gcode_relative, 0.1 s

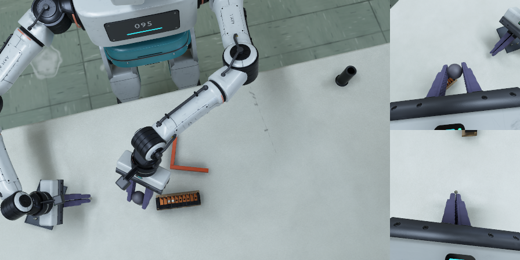R 525 -304 50, -6 46 -88, 96 -20 -18, 3. L 591 -116 232, 34 -28 -90, -63 -78 0, 35. Base. Camera 727 7 1278, -27 7 -96, 22 97 1

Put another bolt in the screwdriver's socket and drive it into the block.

T1 G91 G1 X8.1 Y22.3 Z0.4 A5.0 B-1.6 C0.6 S0.0
T2 G91 G1 X0.0 Y0.0 Z0.0 A0.0 B0.0 C0.0 S25.9
